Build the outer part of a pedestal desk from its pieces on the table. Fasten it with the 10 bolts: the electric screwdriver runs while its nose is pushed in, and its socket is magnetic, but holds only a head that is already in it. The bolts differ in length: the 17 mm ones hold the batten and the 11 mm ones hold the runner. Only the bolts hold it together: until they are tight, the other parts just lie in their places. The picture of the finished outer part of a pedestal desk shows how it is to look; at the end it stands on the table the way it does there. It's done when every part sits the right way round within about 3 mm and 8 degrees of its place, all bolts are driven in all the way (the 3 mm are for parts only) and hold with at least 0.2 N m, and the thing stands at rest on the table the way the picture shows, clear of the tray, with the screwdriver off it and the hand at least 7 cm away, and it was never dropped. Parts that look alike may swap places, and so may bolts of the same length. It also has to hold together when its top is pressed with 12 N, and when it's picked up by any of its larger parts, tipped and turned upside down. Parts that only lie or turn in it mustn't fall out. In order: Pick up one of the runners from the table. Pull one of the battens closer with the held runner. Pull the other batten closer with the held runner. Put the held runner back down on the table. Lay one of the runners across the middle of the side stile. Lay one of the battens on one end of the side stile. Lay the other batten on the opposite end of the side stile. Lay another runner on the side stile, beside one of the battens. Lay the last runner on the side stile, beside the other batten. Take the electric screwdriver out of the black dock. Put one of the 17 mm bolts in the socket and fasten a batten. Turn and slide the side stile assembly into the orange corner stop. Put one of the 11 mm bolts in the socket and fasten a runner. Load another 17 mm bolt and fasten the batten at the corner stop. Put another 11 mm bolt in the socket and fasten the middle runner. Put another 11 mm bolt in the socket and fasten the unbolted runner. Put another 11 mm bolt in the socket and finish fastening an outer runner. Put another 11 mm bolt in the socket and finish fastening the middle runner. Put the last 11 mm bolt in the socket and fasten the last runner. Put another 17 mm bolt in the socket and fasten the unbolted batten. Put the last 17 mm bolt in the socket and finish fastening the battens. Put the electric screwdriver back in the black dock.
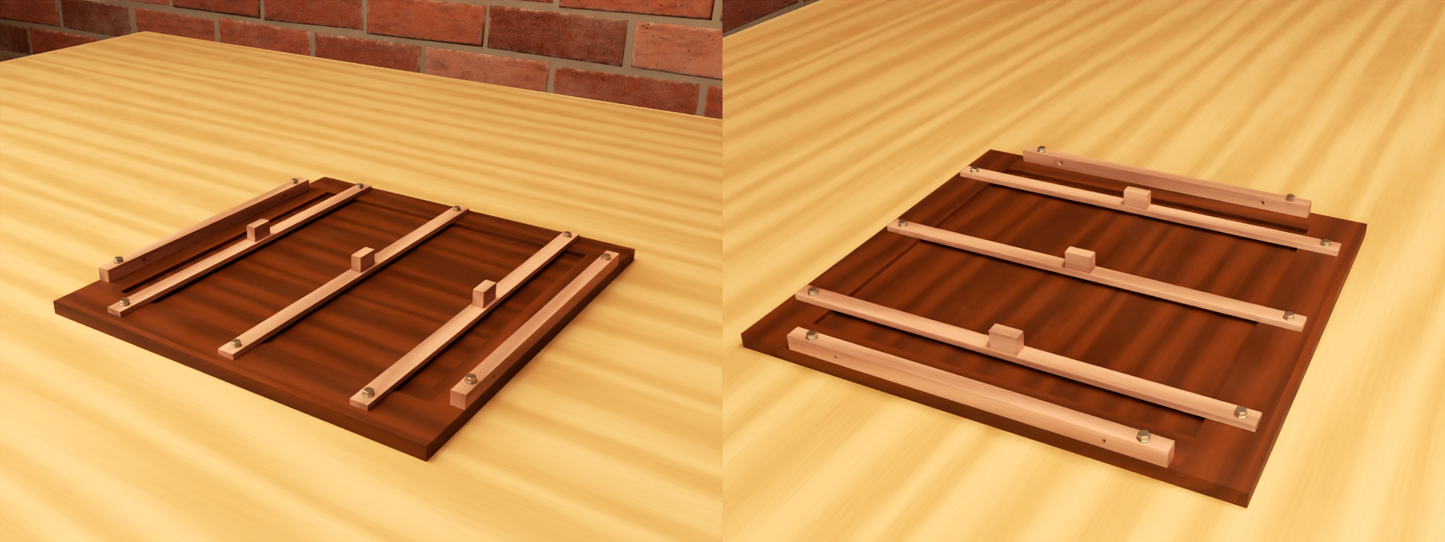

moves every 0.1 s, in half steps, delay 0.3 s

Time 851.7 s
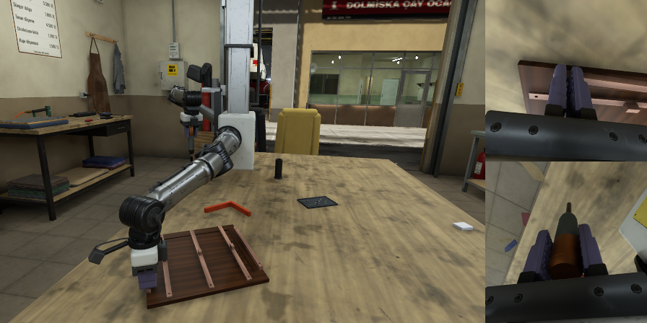C515 R438554584491598518587499549030e411509651 L446612390501600500472500596005e480552464

L517500523
L517500526
L517502526
L517502526
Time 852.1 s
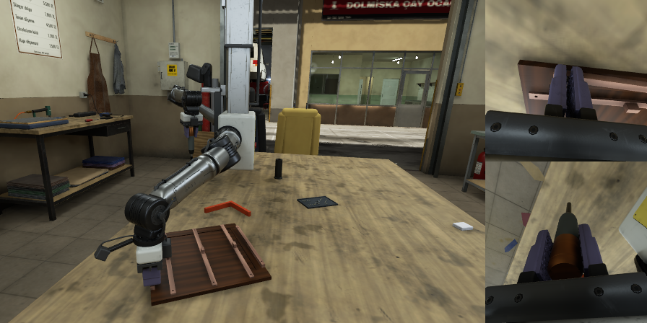C515 R438554584491598518587499549030e411509651 L448612394500600500472500596005e486546464

L517502526
L517502526
L517500523
L512500516
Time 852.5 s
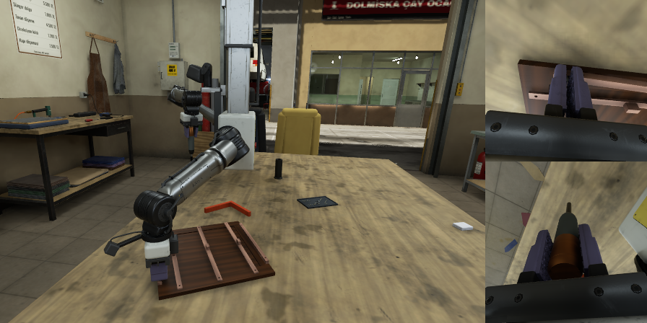C515 R438554584491598518587499549030e411509651 L451612398500600499472501596005e492541466

L509500511
hold
L500500503
hold
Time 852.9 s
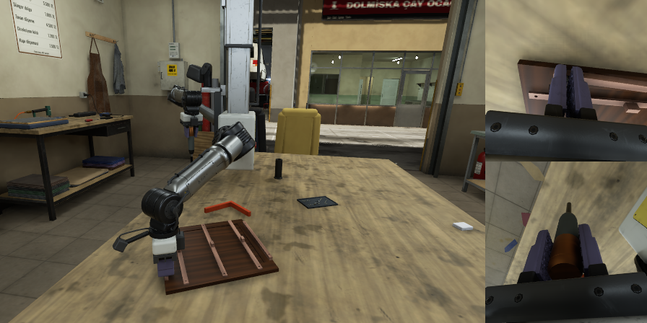C515 R438554584491598518587499549030e411509651 L454612402500600500472500596005e496538466

hold
hold
L500500500500500500515
hold
